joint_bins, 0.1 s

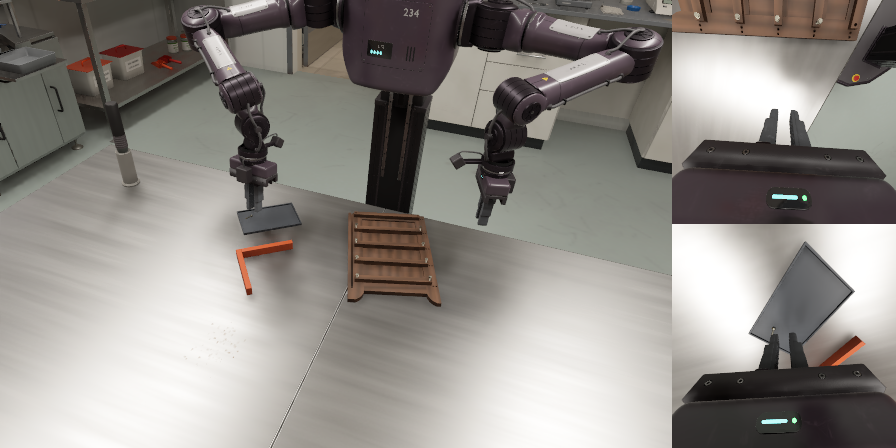R joints 72 57 -90 106 -71 -18 147, 456 -240 807, 13 3 -99, 19 98 5, 14. L joints 94 73 -107 123 -78 -7 -116, 366 299 862, 0 0 -100, -97 -26 0, 16. Torso joints 705. Base. Camera 1314 248 1490, -76 -24 -60, -33 94 4

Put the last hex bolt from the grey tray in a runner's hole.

127 127 129 126 125 126 140 33 128 128 128 128 128 128 128 37 128 128 128 128
